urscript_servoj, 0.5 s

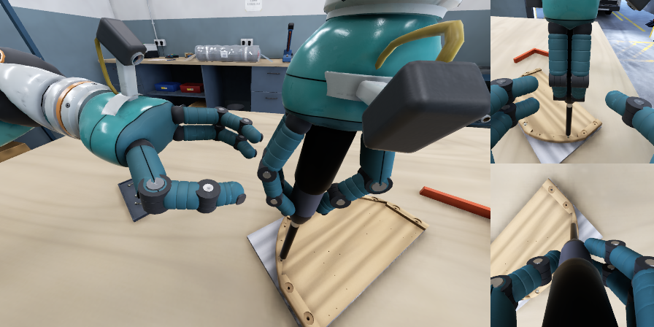R joints 80 38 -69 118 82 -91 6, 325 -23 163, -2 5 -100, 0 100 5, 18, tips 0 -17 144, 12 19 146, -12 18 146. L joints 18 46 -22 122 108 -55 32, 322 46 202, 0 -97 -25, -100 0 -1, 62, tips 0 40 139, 12 -39 140, -12 -39 140. Torso joints 486. Base. Head 12 36. Camera 194 18 298, 79 16 -59, 20 -98 0
servoj([1.4030, 0.6564, -1.1972, 2.0661, 1.4396, -1.5864, 0.0999]) # right
rq_move(218) # right
set_thumb([0.000, -0.017, 0.144]) # right
set_index([0.012, 0.019, 0.146]) # right
set_middle([-0.012, 0.018, 0.146]) # right
servoj([0.3216, 0.8013, -0.3882, 2.1281, 1.8787, -0.9520, 0.5545]) # left
rq_move(130) # left
set_thumb([0.000, 0.040, 0.139]) # left
set_index([0.012, -0.039, 0.140]) # left
set_middle([-0.012, -0.039, 0.140]) # left
set_torso([0.486])
set_base([0.000, 0.000, 0.0000])
set_head([0.2052, 0.6290])

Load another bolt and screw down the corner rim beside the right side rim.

servoj([1.3985, 0.6586, -1.1997, 2.0662, 1.4352, -1.5836, 0.0967]) # right
rq_move(247) # right
set_thumb([0.000, 0.012, 0.128]) # right
set_index([0.012, -0.007, 0.134]) # right
set_middle([-0.012, -0.004, 0.137]) # right
rq_move(131) # left
set_index([0.012, -0.038, 0.140]) # left
set_middle([-0.012, -0.038, 0.140]) # left
set_head([0.2039, 0.6290])
